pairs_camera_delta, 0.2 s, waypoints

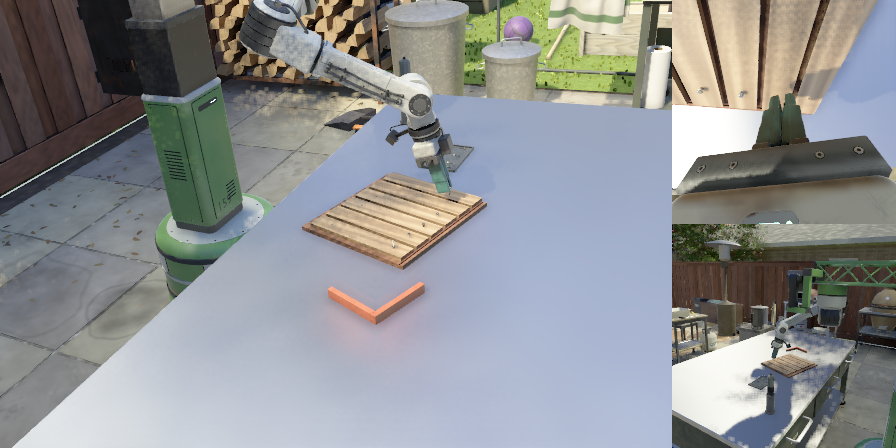R 241 -86 1570, 35 85 39, 37 -51 78, 6. Base. Camera 1559, -10 -86 -50

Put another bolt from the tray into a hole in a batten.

position x=+0 y=+14 z=-5 rotation rx=-1.3 ry=+2.0 rz=-3.2 grip=-2 | base forward=+0 left=+0 turn_left=+0.0
